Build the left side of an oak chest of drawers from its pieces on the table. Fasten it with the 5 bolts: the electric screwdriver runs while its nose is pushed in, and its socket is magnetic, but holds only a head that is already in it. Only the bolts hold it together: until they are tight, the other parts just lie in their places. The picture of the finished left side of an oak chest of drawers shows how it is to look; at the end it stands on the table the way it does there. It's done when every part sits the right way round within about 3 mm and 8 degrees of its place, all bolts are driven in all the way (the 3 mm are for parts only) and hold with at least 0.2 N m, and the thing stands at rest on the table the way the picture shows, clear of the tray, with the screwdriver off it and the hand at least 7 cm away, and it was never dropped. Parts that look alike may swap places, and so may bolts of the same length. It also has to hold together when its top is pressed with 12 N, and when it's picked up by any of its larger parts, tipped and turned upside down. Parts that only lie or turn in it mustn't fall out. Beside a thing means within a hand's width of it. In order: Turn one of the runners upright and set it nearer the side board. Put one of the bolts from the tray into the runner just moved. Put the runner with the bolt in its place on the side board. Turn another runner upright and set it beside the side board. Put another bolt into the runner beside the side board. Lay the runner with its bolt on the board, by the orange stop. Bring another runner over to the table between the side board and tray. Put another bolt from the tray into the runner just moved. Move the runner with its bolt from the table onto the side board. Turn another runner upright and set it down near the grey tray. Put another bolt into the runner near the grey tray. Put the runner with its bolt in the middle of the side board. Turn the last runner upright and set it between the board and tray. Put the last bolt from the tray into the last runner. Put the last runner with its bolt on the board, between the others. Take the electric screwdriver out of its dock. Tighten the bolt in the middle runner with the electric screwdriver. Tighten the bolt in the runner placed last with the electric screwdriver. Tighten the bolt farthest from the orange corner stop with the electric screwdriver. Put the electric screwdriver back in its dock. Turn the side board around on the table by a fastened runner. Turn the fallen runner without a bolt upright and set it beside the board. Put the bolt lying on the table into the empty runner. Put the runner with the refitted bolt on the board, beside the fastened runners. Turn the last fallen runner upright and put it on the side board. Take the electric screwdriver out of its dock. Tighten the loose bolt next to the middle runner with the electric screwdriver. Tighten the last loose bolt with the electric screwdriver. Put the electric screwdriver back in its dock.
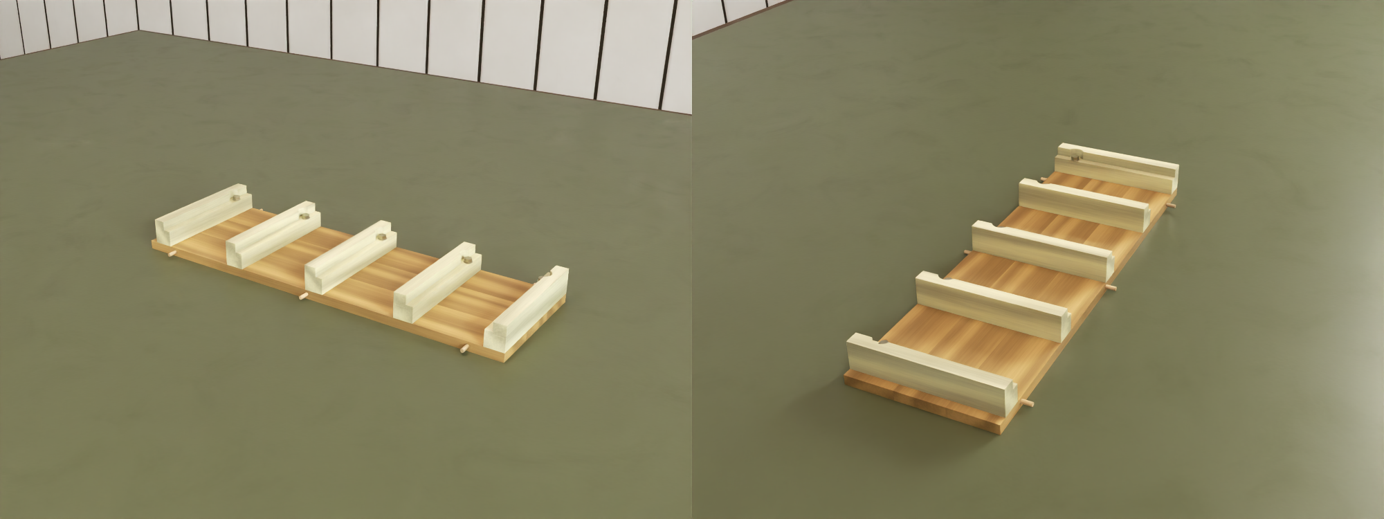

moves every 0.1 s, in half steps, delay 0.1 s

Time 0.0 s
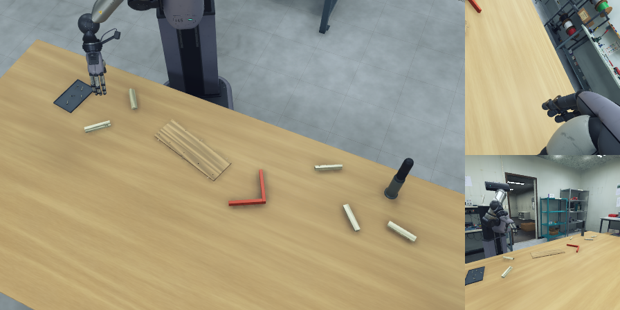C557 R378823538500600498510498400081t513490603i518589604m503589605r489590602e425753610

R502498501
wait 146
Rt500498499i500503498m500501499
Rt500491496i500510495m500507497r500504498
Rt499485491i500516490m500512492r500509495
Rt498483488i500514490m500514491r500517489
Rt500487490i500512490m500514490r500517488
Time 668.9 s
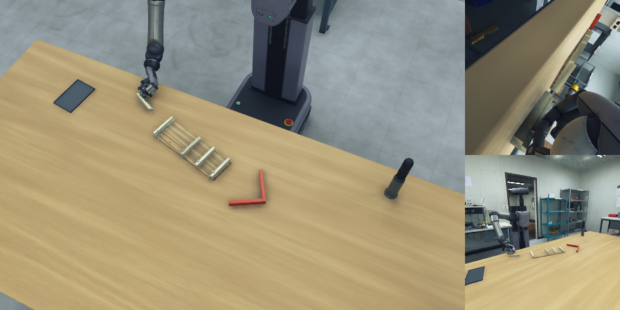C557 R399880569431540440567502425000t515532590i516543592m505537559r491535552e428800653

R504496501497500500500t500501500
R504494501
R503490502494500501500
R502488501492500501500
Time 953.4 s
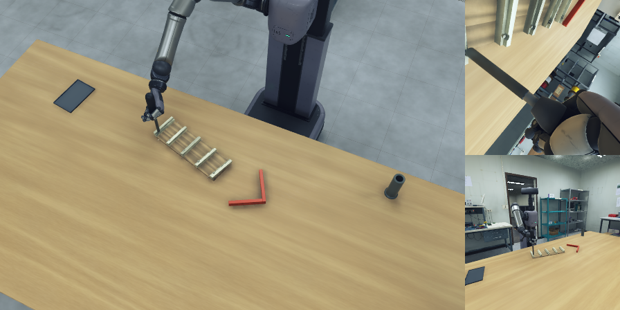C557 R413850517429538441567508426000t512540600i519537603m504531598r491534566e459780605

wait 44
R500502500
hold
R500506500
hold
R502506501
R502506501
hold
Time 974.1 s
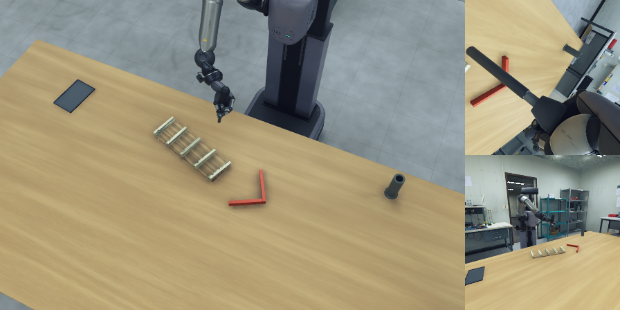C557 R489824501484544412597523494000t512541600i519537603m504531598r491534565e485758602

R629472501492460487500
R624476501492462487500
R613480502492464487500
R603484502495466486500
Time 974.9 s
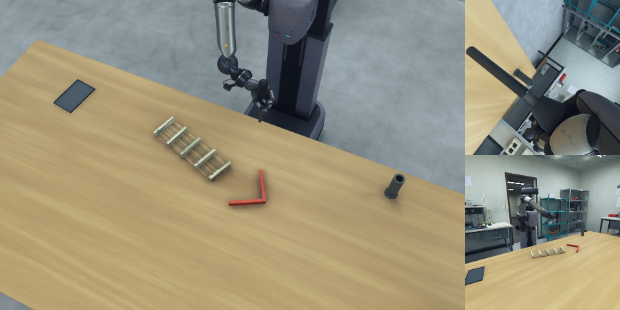C557 R523819501524537410595510530000t512541600i519537603m504531598r491534565e489761596

R522506501499486494500
hold
hold
hold
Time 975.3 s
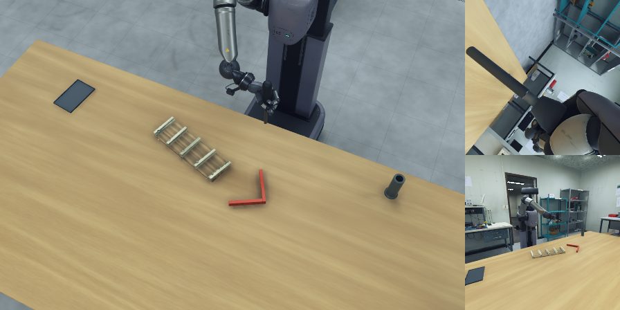C557 R526820501531536412593508536000t512541600i519537603m504531598r491534565e488762594

hold
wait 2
B500503500
B500510500
B499519500
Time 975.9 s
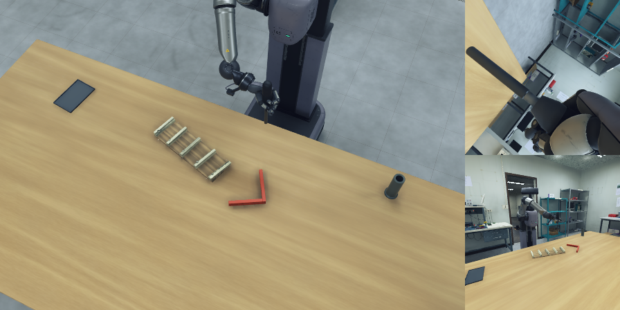C557 R527820501531536412593508536000t512541600i519537603m504531598r491534565e490763594

B499527499
B499535499
B499543499
B499549500
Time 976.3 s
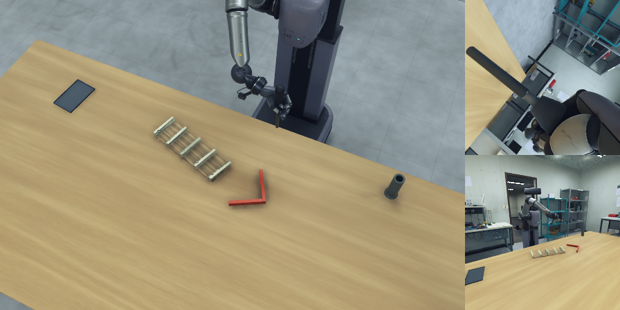C557 R540820495531536412593508536000t512541600i519537603m504531598r491534565e503763588

B499555500
B498560499
B498564499
B498567499
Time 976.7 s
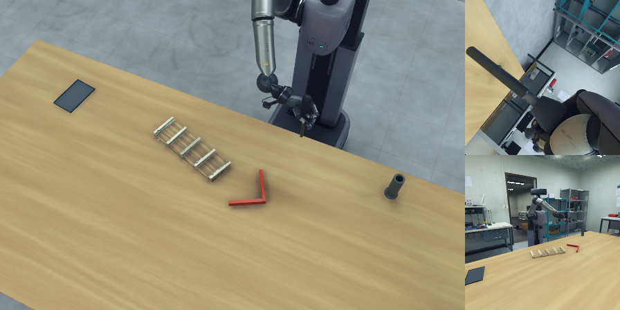C557 R563820484531536412593508535000t512541600i519537603m504531598r491534565e526763577

B498569499
B498571499
B498571499
B498570499
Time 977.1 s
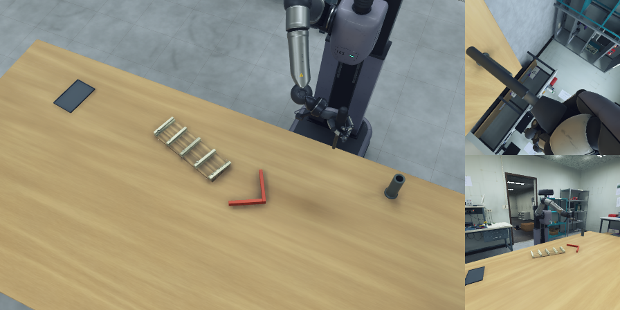C557 R591820471530536412593508535000t512541600i519537603m504531598r491534565e554763564

B499567499
B499565499
B498561499
B498556499
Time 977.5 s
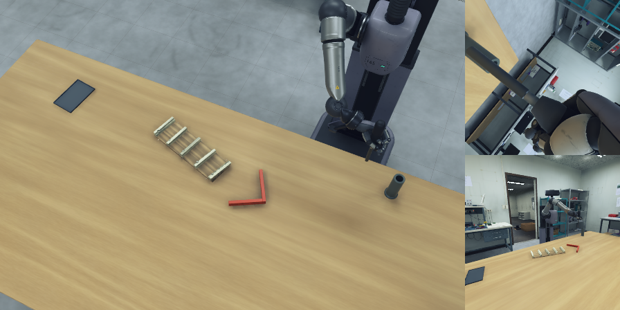C557 R616820459530536412593508535000t512541600i519537603m504531598r491534565e579763552

B499550499
B499543499
B499536499
B499529500
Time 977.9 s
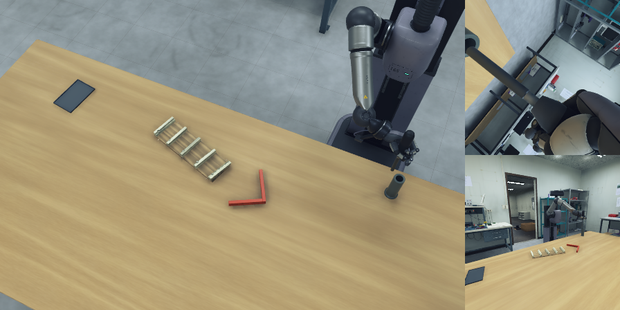C557 R634820450530536412593508535000t512541600i519537603m504531598r491534565e597763544

B499521500
B500512500
hold
hold
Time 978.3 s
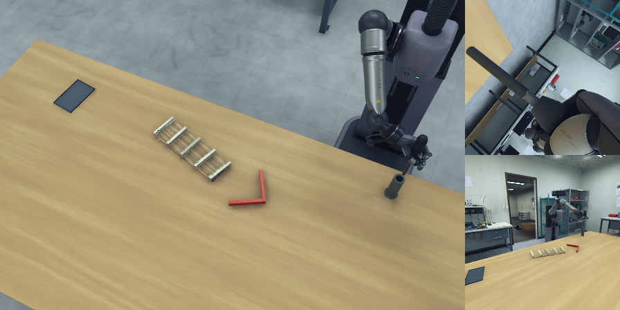C557 R639820448530536412593508535000t512541600i519537603m504531598r491534565e602763542

hold
hold
hold
hold
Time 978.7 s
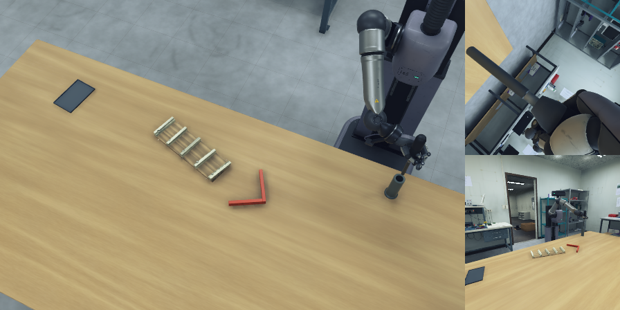C557 R638820448530536412593508535000t512541600i519537603m504531598r491534565e602763542

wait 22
Ri494484490
hold
hold
hold
Ri494484490
hold
R502504504
R503514510
R503526510
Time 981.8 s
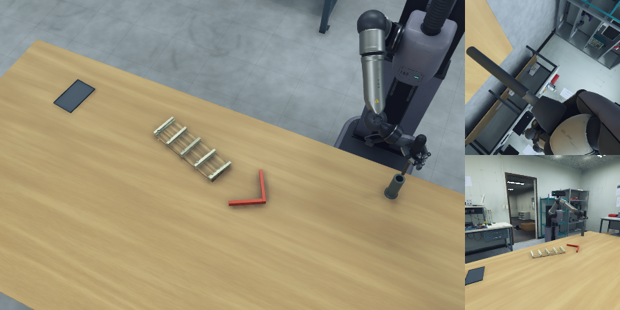C557 R638821448530536412593508535000t512541600i519537603m504531598r491534565e602763542

R503532510
R502532504
R503530502
R502526501
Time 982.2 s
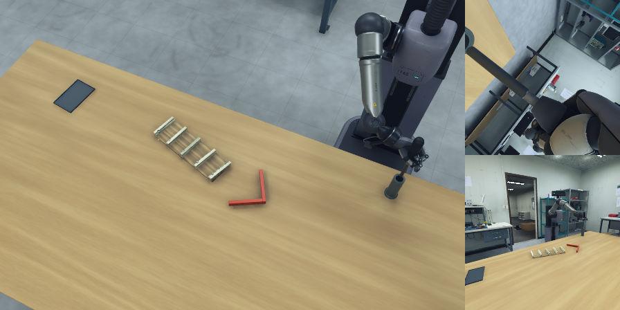C557 R639826449530536412593508535000t512541600i519537603m504531598r491534565e600765540

R502520501
R502518501
R500518503
R500514503
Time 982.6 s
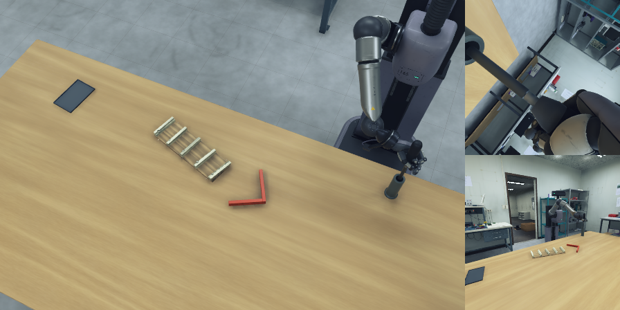C557 R639830449530536411594508535000t512541600i519537603m504531598r491534565e600767539

R502510504
hold
R503500502
hold
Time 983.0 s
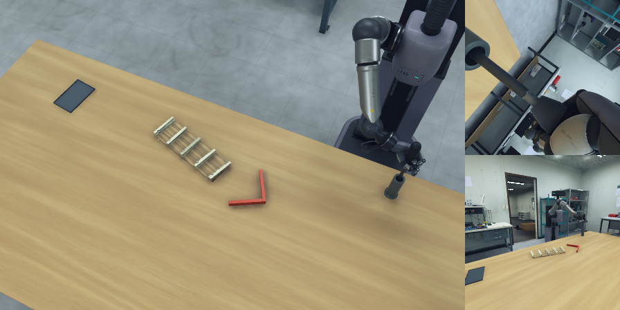C557 R638832449530536412593508535000t512541600i519537603m504531598r491534565e599767538

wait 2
R502502501
R502516501
R502532501
R500550500
R501562498
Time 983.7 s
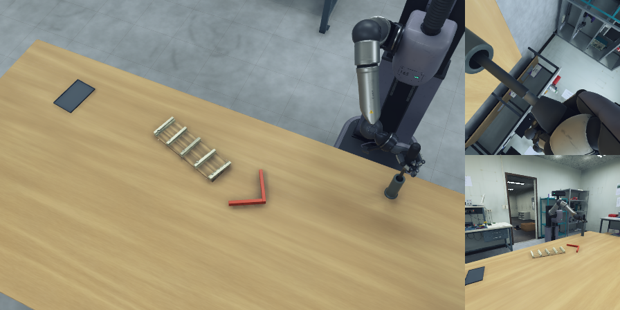C557 R638835449530536412593508535000t512541600i519537603m504531598r491534565e598770536

R500568500
R502568501
R502564504e483546480
R503556502
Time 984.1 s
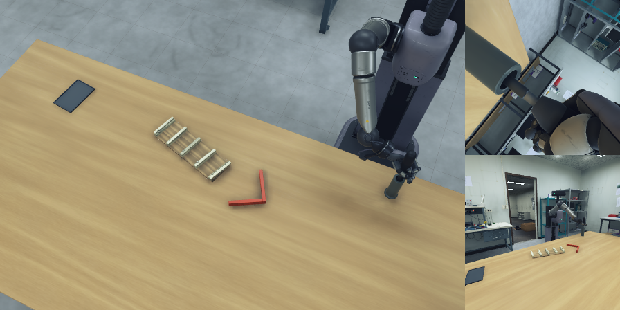C557 R638846449530536412593508535000t512541600i519537603m504531598r491534565e596777532

R502542501
R503528502
R503518502
R503510502
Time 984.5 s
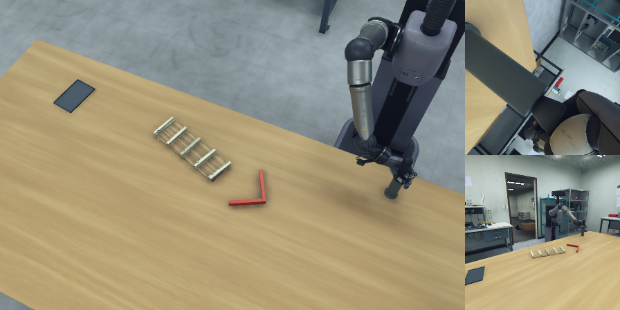C557 R638853449530536411594508535000t512541600i519537603m504531598r491534565e595782530

R502506501
hold
hold
hold
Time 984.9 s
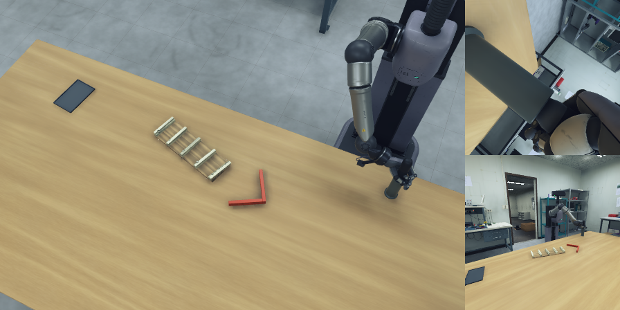C557 R639854449529536411594508534000t511541600i519537603m504531598r491534565e595782530

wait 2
R500500503t499514494i495487492r501499493
Rt499510496i497493496m500501500
Rt498491505i501511504m501514507r500499502
Rt499470506i501535505m501532510r499510524
Rt499457505i497545502m500548509r497534536
Rt498459500i497535498m500544503r498554530
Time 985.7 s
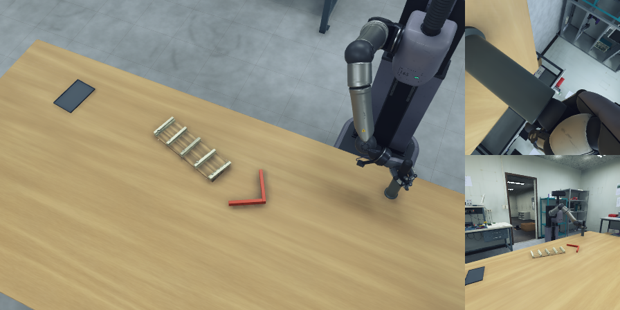C557 R638855449529536412594508534034t511517607i521567609m505560608r490543590e595782530

Rt502474497i497520496m498527498r499541513
R502500501498500499500t502486497i498510497r501521501
Ri499506498m499507498r501510498
Rt500497499m500504499r500507499
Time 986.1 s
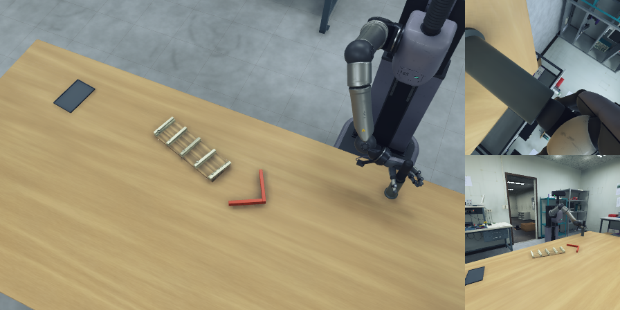C557 R638855449530536411594508534081t513491604i518586605m503586606r490584603e594783530

R500498503
R499498512
R492498527
R486498549
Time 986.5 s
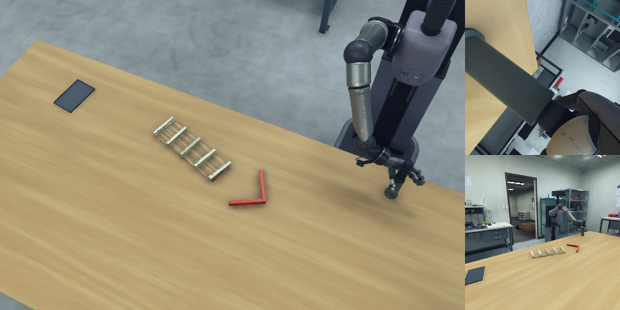C557 R638855450530535411594508534081t513490603i518589604m503589605r489590602e594782531

R476496572
R472492591
R471482598
R475470594
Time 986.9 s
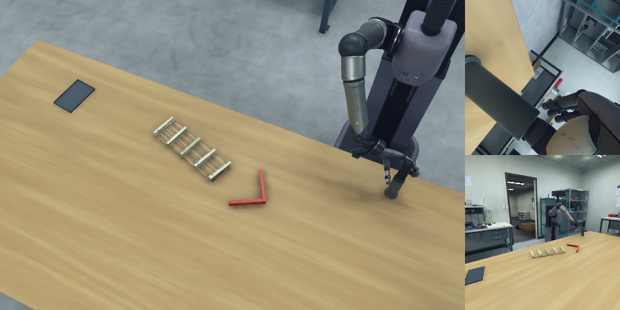C557 R634854461529535411594508534081t513489603i518589604m503589605r489590602e587777539

R482468574
R491476546
hold
hold
